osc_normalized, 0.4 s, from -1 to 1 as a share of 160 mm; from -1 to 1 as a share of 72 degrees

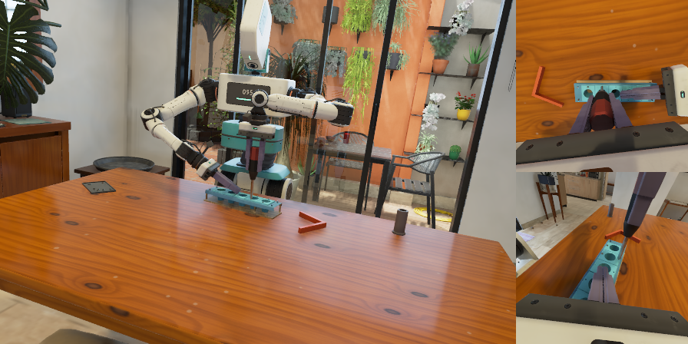R 371 79 66, -15 86 -49, 99 17 1, 0. L 405 155 177, -1 1 -100, 2 -100 -1, 34. Base. Camera 1725 634 500, -92 -32 -23, -35 93 10

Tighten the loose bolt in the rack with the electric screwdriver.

[0.000, 0.000, 0.000, 0.000, 0.000, 0.000, 0.92, 0.000, 0.005, -0.026, 0.000, 0.000, 0.000, 1.00, 0.000, 0.000, 0.000]
